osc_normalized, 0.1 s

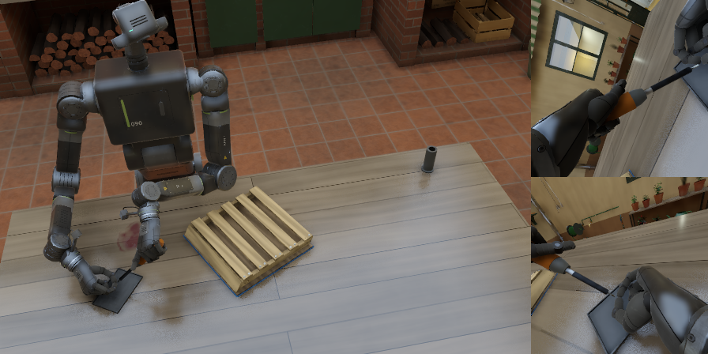R 444 -177 27, 2 82 -58, 100 -2 0, 0, tips 18 39 106, 20 55 108, 7 45 63, -11 43 56, -22 41 51. L 474 -26 122, 47 36 -81, -85 43 -30, 0, tips 65 -96 79, 21 -30 70, 6 -28 60, -11 -27 53, -27 -35 64. Base. Camera 1534 154 1415, -72 11 -68, 19 98 -4

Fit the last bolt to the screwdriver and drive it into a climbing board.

[0.000, 0.000, 0.000, 0.000, 0.000, 0.000, 0.99, -0.006, -0.016, 0.000, -0.006, 0.017, -0.001, 0.000, -0.006, 0.025, 0.001, -0.007, 0.015, -0.003, -0.007, 0.001, -0.016, 0.114, 0.077, 0.049, 0.020, 0.033, 1.00, 0.000, 0.000, 0.000, 0.000, 0.000, 0.000, 0.000, 0.000, 0.000, 0.000, 0.000, 0.000, 0.000, 0.000, 0.000, 0.000, 0.000, 0.000]
